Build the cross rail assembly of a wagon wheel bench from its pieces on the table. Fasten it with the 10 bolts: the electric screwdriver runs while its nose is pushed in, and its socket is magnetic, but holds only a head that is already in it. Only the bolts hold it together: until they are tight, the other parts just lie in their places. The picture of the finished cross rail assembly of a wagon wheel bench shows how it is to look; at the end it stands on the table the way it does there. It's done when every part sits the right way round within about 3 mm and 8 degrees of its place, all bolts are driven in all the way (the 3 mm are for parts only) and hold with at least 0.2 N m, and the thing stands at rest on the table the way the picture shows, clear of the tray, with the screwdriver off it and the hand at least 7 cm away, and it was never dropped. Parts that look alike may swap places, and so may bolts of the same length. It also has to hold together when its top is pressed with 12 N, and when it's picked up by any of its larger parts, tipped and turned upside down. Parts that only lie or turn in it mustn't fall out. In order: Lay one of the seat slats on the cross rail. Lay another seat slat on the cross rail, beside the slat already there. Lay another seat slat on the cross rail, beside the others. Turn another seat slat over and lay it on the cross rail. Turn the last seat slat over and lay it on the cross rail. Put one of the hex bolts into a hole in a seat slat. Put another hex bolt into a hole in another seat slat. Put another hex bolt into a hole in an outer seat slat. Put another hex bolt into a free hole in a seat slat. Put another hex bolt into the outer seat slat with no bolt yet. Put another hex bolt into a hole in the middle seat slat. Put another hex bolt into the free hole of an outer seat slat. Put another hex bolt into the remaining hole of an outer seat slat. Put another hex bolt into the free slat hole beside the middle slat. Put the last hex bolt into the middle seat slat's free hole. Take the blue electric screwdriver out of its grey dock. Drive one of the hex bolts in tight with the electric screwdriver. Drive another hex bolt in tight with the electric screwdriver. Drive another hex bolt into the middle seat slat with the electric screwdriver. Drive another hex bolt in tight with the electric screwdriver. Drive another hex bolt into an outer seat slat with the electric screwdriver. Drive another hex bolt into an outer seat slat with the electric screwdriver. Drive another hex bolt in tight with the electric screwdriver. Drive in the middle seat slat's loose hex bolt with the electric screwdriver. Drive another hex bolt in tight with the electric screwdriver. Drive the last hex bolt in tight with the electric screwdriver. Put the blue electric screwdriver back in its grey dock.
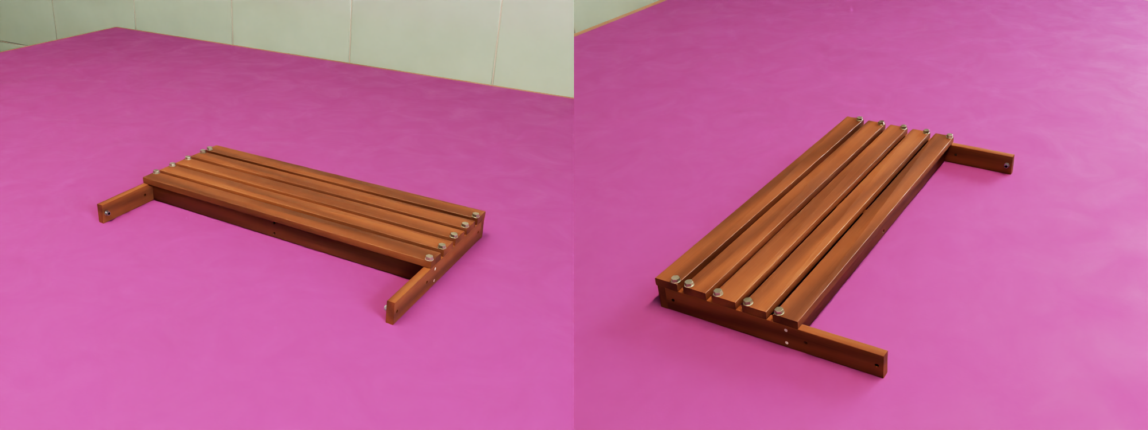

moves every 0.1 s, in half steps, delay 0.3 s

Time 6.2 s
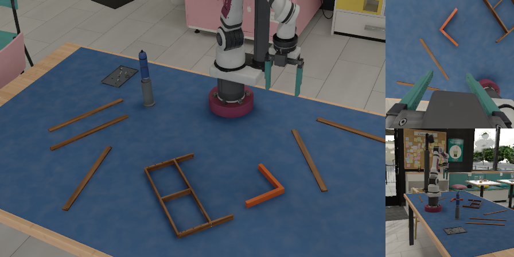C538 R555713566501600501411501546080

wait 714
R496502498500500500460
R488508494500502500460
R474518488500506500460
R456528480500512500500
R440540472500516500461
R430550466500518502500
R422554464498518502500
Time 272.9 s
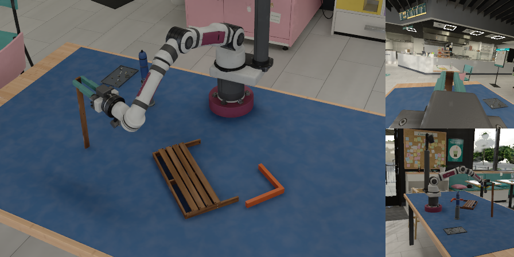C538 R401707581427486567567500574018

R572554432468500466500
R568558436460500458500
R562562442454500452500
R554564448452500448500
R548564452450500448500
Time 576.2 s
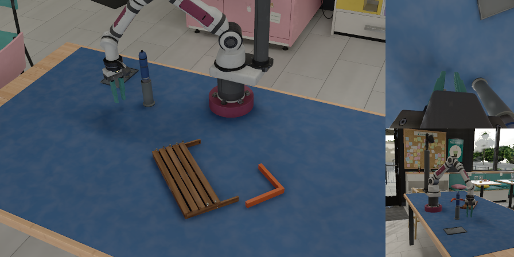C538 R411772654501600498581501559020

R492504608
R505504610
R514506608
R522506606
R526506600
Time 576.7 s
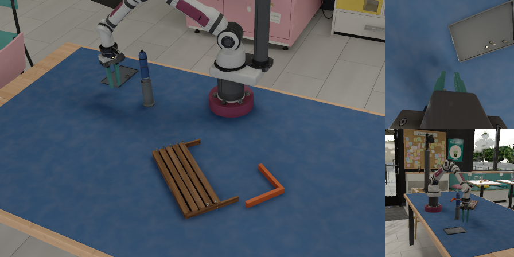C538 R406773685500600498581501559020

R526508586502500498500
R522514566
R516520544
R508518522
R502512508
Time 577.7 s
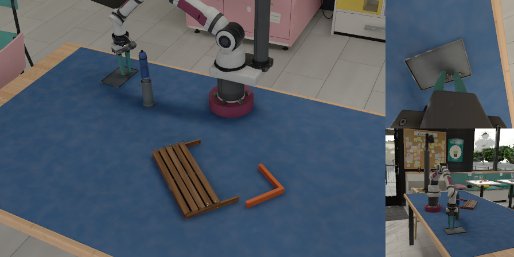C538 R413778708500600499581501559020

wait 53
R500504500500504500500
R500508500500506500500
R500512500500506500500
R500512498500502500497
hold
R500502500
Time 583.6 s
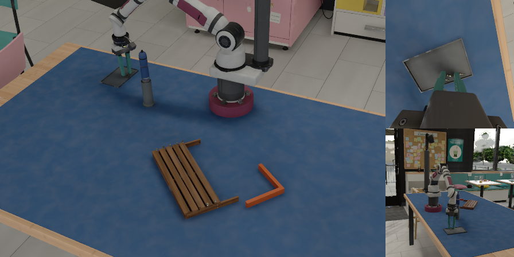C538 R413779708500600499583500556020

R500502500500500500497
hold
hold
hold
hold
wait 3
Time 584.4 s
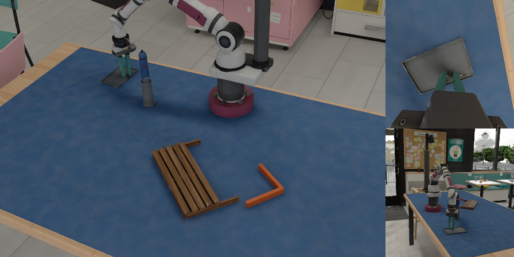C538 R413780708500600499582500557016

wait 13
R502500500
R502490500
R500478500
R496472492500502500500
R494474482
R490484460500504500500
R488496438500508500500
R486502416500510500500
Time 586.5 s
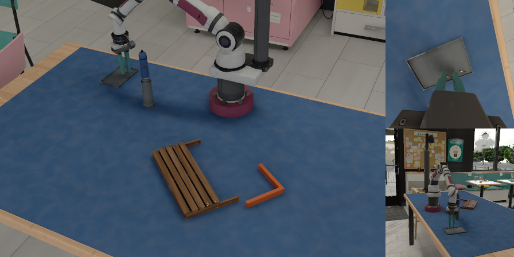C538 R412775706500600499583500556016

R486502402500512500500
R492502394500514500500
R498502392498514500500
R504502392498512500500
R512502392498512500500
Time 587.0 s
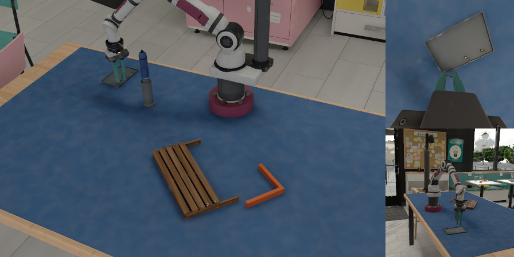C538 R409775684500600500588500548016

R518502394498514500500
R524500396496514500500
R532500398496514500500
R538500400498514500500
R544502402498514500500
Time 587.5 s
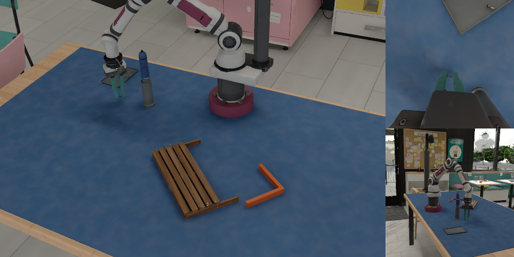C538 R413775656500600500593500537016

R552500404498514498500
R558500408498516498500
R564502412496516500500
R570500418496516500500
R574498424498516498500
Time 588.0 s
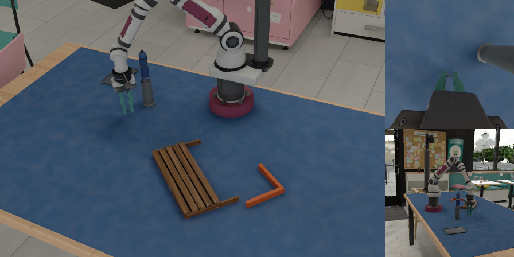C538 R426775630499600500597500524016

R578500430498514498500
R576502440498514498500
R562508456498512498500
R546516470498508498500
R528518484498504498500
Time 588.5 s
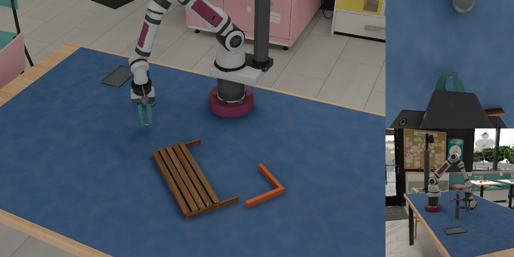C538 R445775611499600500599501510016

R512516494498502498500
hold
hold
hold
hold
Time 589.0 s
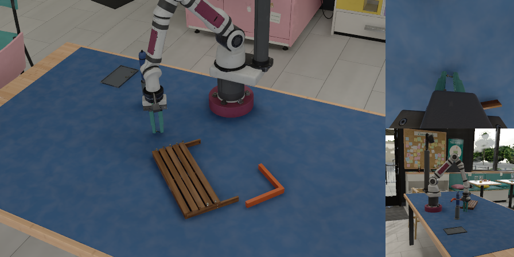C538 R452779607499600499600501506016

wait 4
R500502500
R500506500
R500508500
R500508500
R500506500
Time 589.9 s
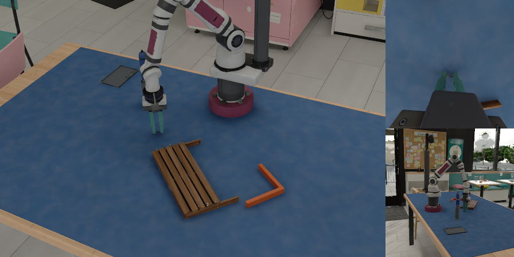C538 R452780607500600499600500506016

hold
R500500500500500500508
hold
hold
hold
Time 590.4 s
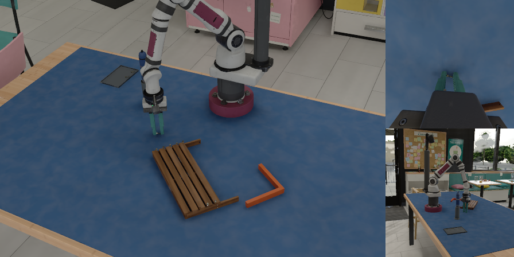C538 R452781607500600499600500506016

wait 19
R500496500
R502488500
R502486500498498498500
R502490500496496496500
R500496500492492494500
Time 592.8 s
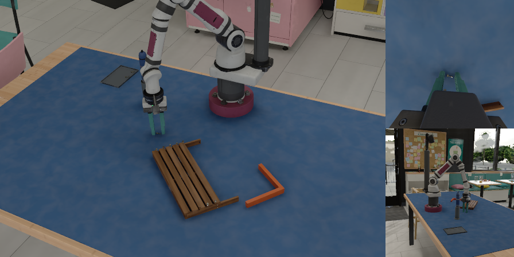C538 R452780607500600499600500506024

R500498498488484490500
R500498496484478486491
R500498494480472482500
R500498496474466478500
R498496496468460474500
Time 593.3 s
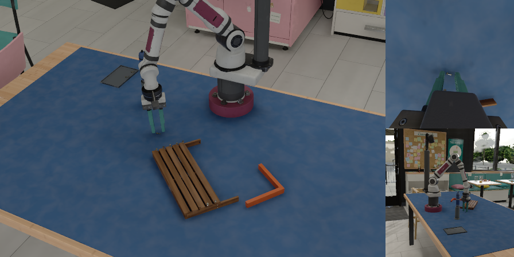C538 R452778607506600492599495515024

R500494496466456472500
R502494496464454470500
R502494498464452470500
R500492498464452470500
R500490500464452470500
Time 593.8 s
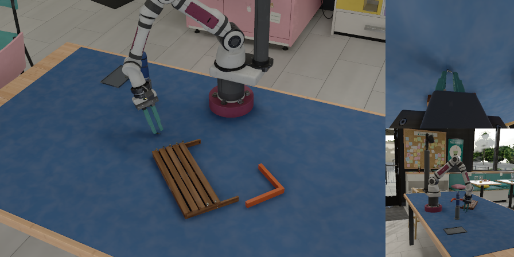C538 R452777606534590474585483550015

R500490502462452468500
R500492504464452470500
R500492504466454472500
R500498504470460474500
R500508504478470480500
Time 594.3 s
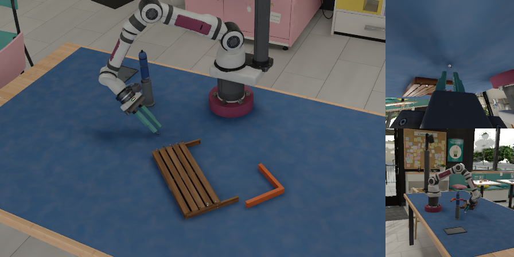C538 R452774605569565470549487586015

R502514502486482488500
R502516502494490494500
R502512500498496498500
R500506500
hold
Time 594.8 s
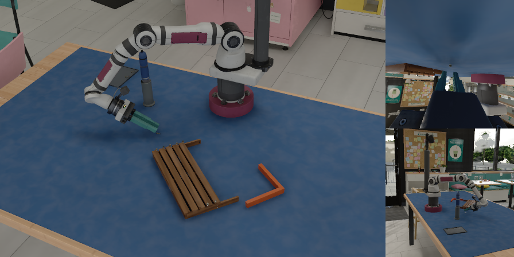C538 R452776606587546481522500598015

hold
hold
hold
hold
hold
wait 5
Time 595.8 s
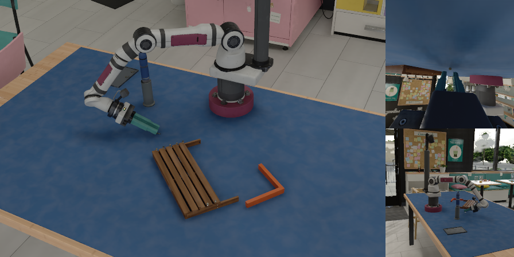C538 R452776606587546481521500598015

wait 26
R500504500
R500508500500502500500
R500510500
R500512500500500500485
hold
R500504500
hold
hold
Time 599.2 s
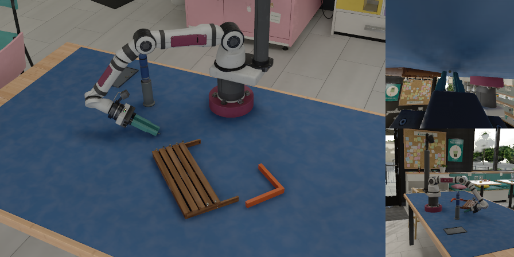C538 R452779606587546481522500598015

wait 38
R500492500
R502480500
R504468496500500502500
R506460490498498504500
R510462472498494510500
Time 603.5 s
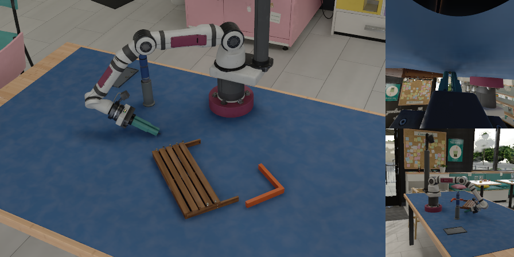C538 R452778606587546480522500598006

R516472452498490518500
R522480430496486528500
R526484414492484536500
R528486402492482540500
R528486398492482542500
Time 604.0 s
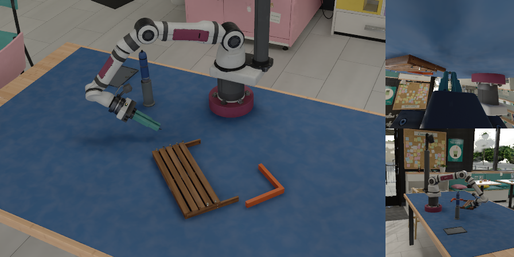C538 R456769597580558486514505599006

R528488398492482542500
R530488398492482542500
R530490396492482542500
R528492396490482542500
R528494396490482542500
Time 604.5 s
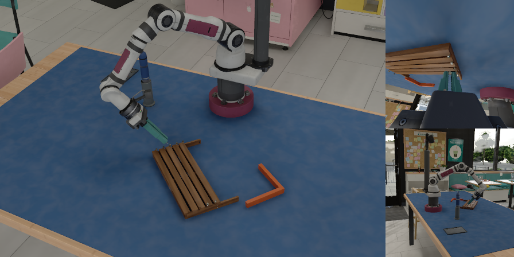C538 R465766570555583494493512599006

R526494394490482542500
R526496394490482542500
R528496394490482542500
R528498394492480542500
R528500392492480542500
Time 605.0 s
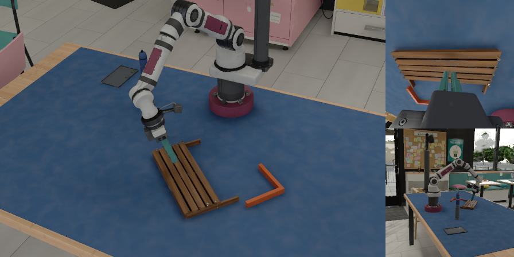C538 R472764546525597494473512596006

R526504392490480542500
R526506396490482542500
R520514414492484534500
R514524434492488526500
R508526460494492516500
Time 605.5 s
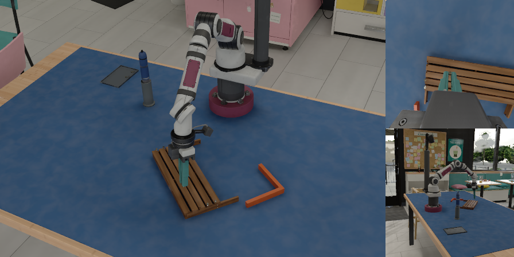C538 R480765516485598489452503588006

R504522482
R500514494
R500508498
hold
hold
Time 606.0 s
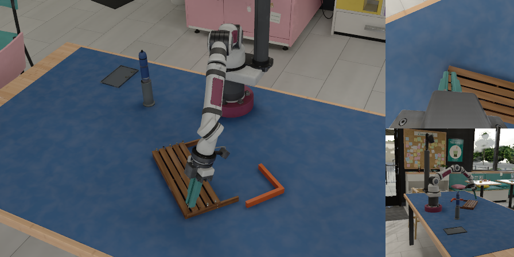C538 R483770507474595484447499585006

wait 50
R500502500
R498506500498498500500
R498508500
R500510500
R500510500
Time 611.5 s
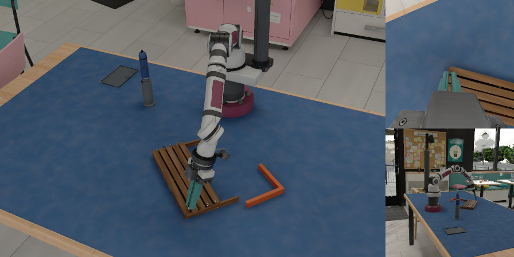C538 R482771507474595483446500584006

R500510500
R500508500
hold
hold
hold
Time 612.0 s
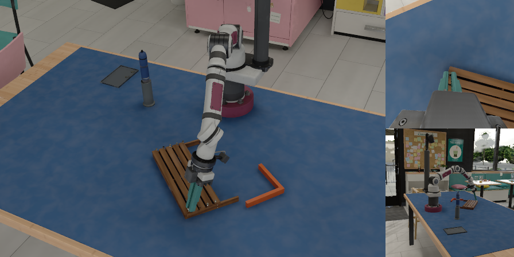C538 R482773507474595483446500584006

hold
hold
hold
hold
hold
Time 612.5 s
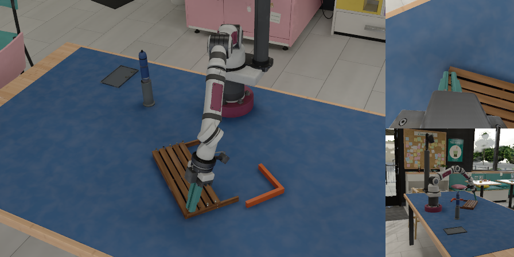C538 R482774507474595483446500584006

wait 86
R500500500500500500515
R500500500500500500506
R500498500
R500488500
R500476502
R496470508500500498500
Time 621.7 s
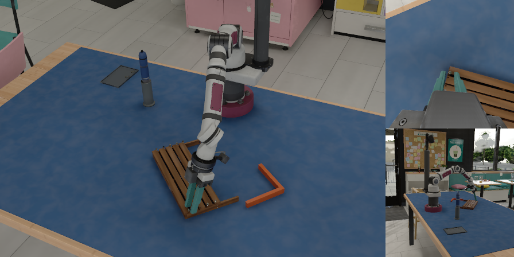C538 R482773507474595483446500584012

R492472520500502496500
R484484540502502494500
R476496562504504492500
R466502582504506490500
R460504594504506488500
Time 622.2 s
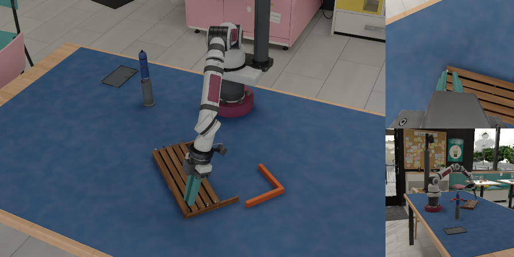C538 R481767511476596483447502585012

R456504600504506486500
R454502602504506486500
R452504602504506486500
R452506600506506486500
R450506600506506486500
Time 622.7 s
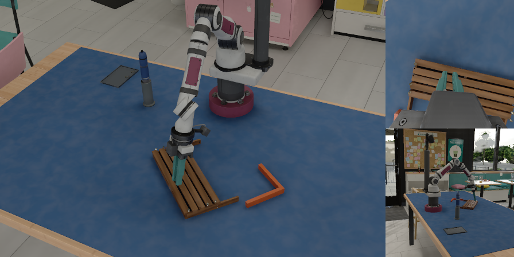C538 R470768535486598486451506587012

R448504598506506486500
R448504600506506486500
R448504600506508488500
R446504598506506488500
R444504598506506488500
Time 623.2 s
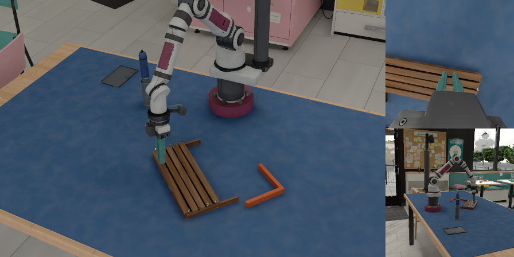C538 R455769564500599489458510590012

R444504596504506488500
R444504596504506488500
R444504596506506486500
R446504596506506486500
R444504596506506488500
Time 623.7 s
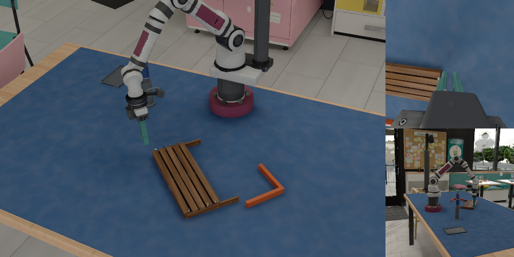C538 R440770589511599491464512593012

R446504596506506488500
R446502596506506488500
R446502598504504490500
R448504600504502494500
R452504604
